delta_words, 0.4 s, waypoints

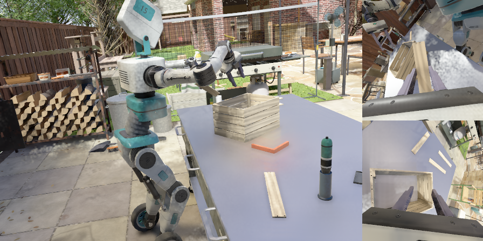R 293 316 1711, 34 78 53, 74 -57 36, 62. L 109 383 2034, 21 53 -82, -81 57 16, 41. Base. Camera 1380, -3 29 96, 99 11 0

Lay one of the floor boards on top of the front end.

R left 9 up 4 away 32 tipaway 16 cw 16 tipleft 17 L right 25 up 66 near 33 tipnear 17 cw 2 tipright 14 close 10 B500500500
